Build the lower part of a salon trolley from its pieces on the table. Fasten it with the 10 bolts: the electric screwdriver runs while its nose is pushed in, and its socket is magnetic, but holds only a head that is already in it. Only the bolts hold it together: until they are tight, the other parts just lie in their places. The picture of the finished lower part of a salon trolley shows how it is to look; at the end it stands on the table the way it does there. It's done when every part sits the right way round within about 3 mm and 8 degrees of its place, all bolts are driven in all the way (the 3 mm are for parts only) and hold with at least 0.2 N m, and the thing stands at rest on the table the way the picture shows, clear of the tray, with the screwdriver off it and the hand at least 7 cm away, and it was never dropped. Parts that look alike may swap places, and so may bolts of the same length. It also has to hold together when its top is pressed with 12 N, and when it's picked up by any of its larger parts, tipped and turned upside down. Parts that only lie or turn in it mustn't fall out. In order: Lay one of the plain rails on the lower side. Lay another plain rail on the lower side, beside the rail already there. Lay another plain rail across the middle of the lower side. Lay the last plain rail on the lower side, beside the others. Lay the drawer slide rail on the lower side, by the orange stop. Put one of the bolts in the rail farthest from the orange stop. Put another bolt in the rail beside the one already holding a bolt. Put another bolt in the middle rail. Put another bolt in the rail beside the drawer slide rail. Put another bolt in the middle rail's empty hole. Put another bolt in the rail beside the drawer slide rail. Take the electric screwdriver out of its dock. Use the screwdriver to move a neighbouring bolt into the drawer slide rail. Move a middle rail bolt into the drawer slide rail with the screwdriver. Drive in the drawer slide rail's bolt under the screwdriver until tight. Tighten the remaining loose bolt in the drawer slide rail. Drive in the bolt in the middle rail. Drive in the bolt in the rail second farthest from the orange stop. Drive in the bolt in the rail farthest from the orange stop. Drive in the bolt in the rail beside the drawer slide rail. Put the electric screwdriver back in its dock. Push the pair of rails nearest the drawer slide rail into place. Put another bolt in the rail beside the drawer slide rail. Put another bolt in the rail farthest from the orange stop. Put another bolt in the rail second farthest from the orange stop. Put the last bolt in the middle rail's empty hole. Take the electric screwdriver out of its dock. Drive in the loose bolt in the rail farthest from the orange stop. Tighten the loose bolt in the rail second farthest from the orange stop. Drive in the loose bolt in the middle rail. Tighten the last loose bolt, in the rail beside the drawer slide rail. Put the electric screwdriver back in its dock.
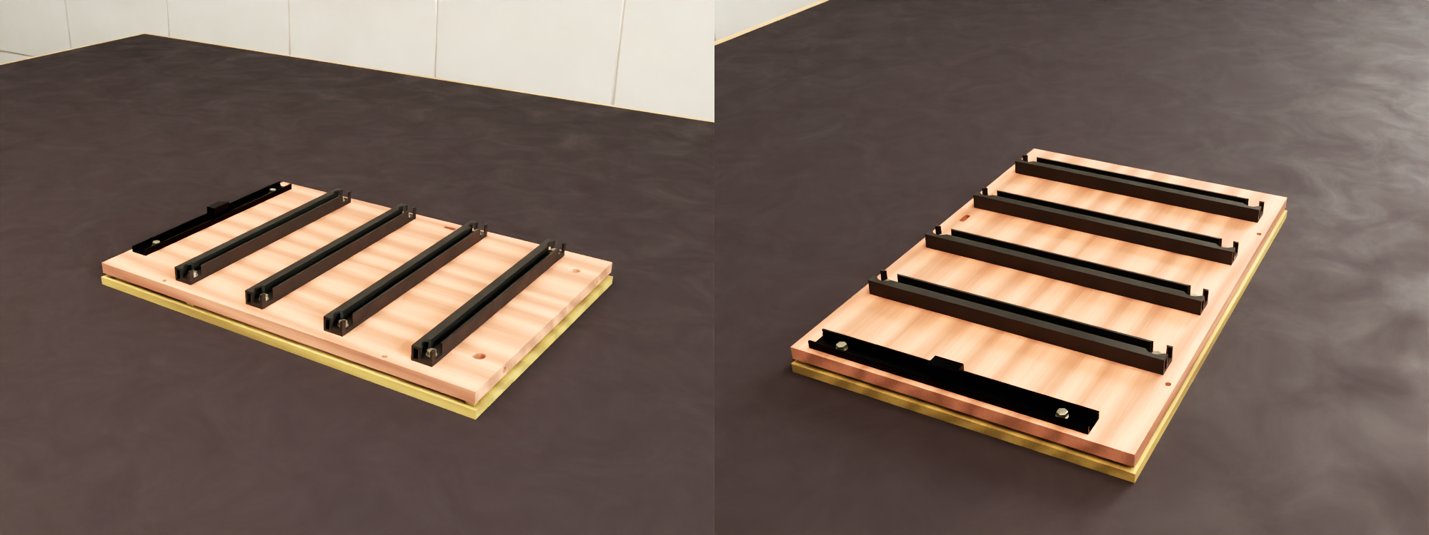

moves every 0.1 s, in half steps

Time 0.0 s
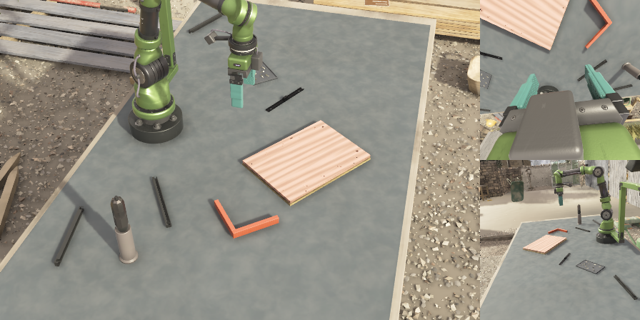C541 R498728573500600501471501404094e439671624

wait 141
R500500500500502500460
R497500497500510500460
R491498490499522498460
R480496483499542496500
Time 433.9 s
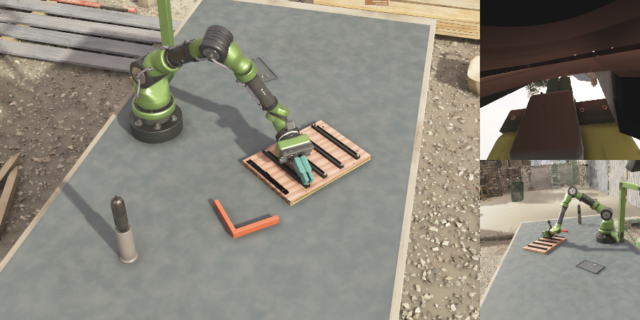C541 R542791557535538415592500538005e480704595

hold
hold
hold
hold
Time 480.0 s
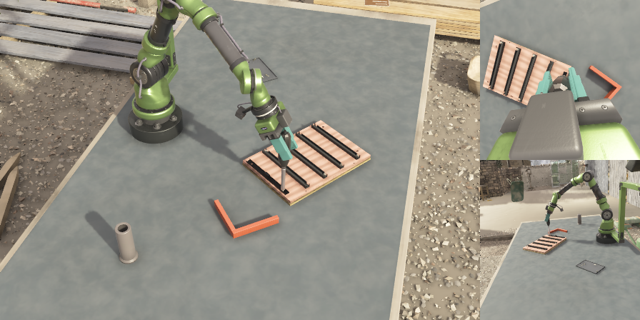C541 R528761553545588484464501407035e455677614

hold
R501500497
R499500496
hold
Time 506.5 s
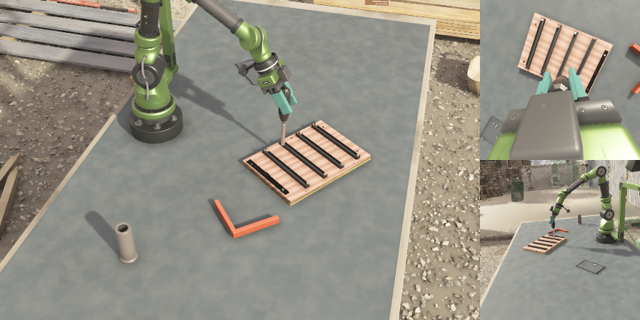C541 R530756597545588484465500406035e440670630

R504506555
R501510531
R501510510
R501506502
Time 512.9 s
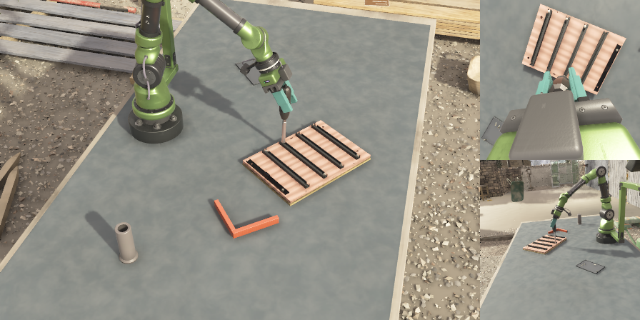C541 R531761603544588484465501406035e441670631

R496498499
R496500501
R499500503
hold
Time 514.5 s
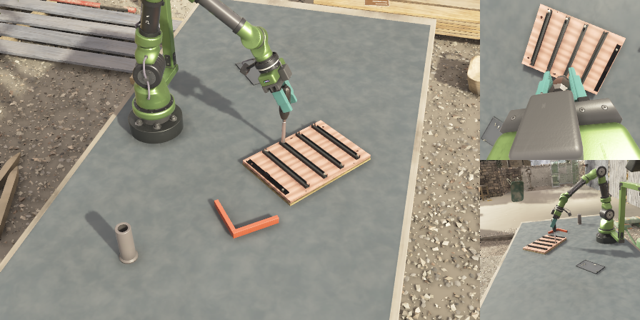C541 R531761604544588483465500406035e441670631

R498500501
R499496503500496500500
R499492504501478502500
R502492506501458502500
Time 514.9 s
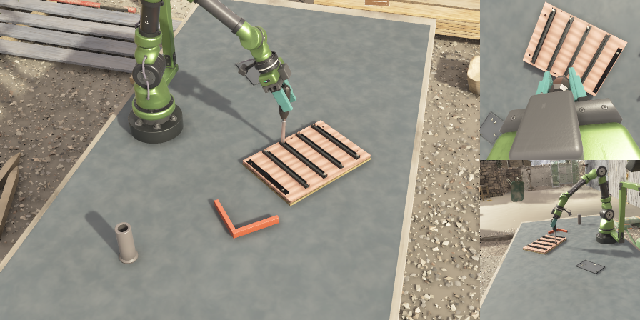C541 R531760604546588488475500403035e440670631

R502494506502454499500
R500498506502462499500
R501500504500476500500
R500502500501490502500
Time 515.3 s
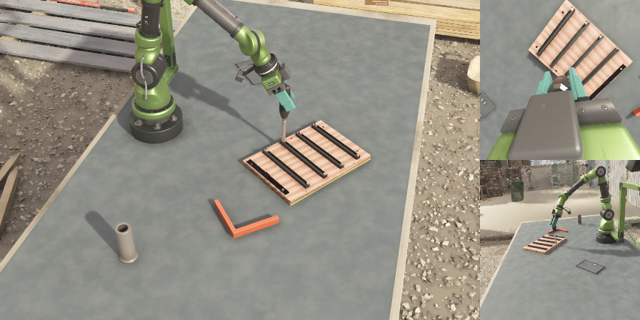C541 R531760605548588500498501400035e441670629

R499502496
R496502499
hold
R495500504
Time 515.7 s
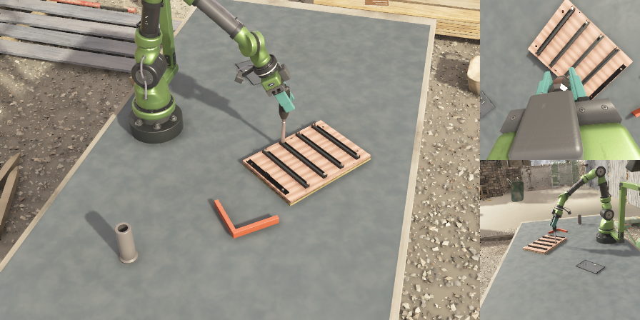C541 R531760605548588500498501400035e441670629

R497500505
R502500506
hold
R503500503
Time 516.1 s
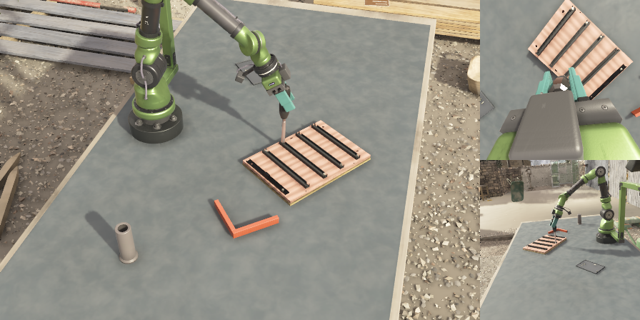C541 R531760606547588499498500400035e441670629

R502500499
hold
R499498498
R497500499
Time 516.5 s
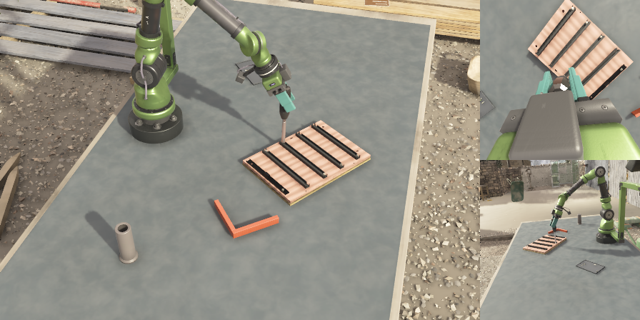C541 R531761605547588500498501400035e441670629

R496500499
hold
hold
R499500504
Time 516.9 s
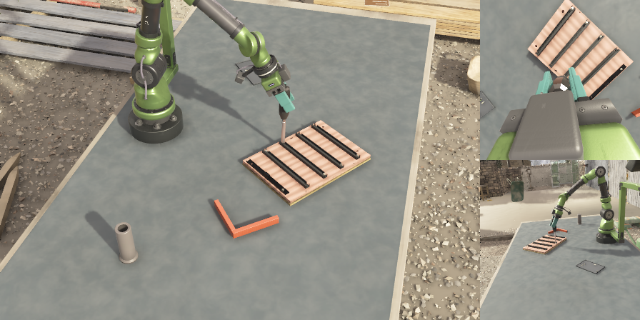C541 R531761605548588500498501400035e441670629

hold
R499502503
hold
hold
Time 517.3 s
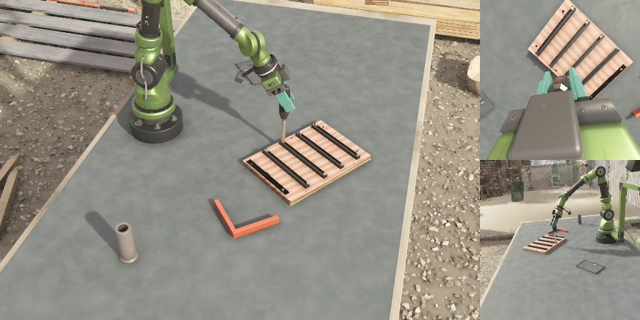C541 R531761605548588499498500400035e441670629

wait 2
R501502502
hold
R500498500503504501500
R500496500503512501500
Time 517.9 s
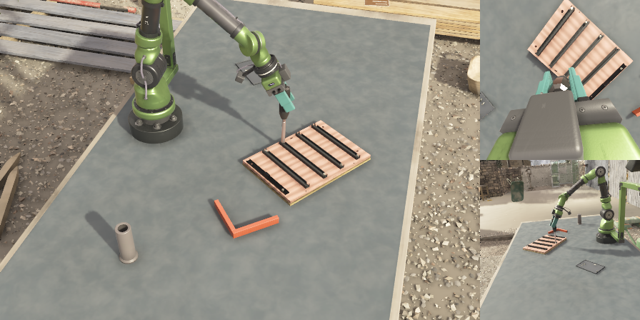C541 R531761605548588499496500400035e441670629

R499494498503530501500
R498492494503548501500
R498490492503558501500
R498490492500560500500
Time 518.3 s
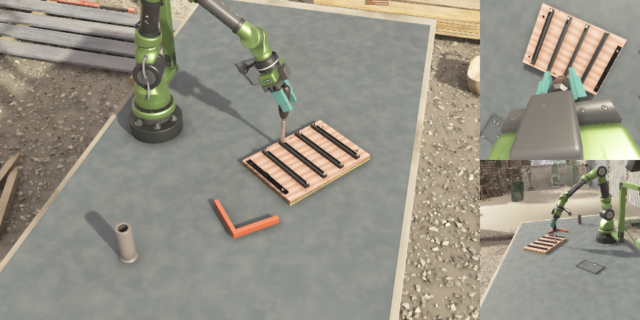C541 R531760604545588485468501405035e440670631

R498494492500558500500
R500498492499548498500
R499500496499536498500
R500500500500520500500
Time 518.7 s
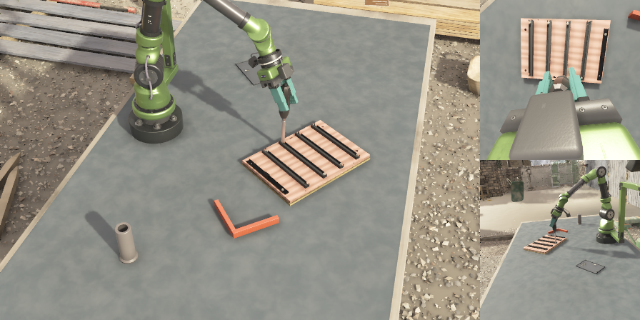C541 R530760603536588469435500424035e442671632

R503502501
R502502499
R501500497
R499500496
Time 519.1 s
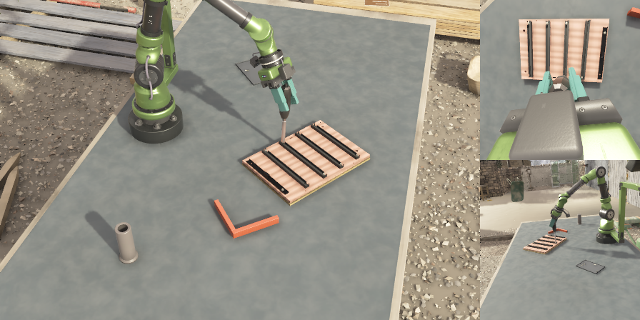C541 R530760602535588469435500424035e443671633

R497500497
R495500497
R494502500
R496502501
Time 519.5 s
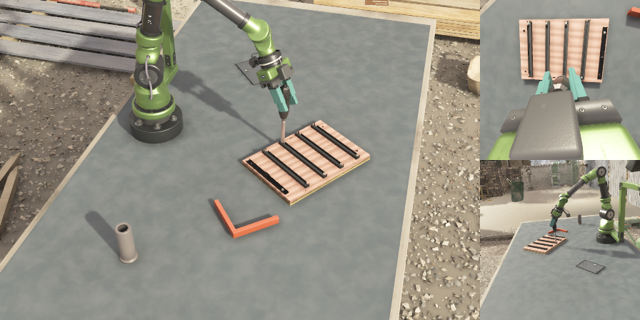C541 R530760602536588470435501424035e443671632

R499502504
R501502504
R503502501
hold
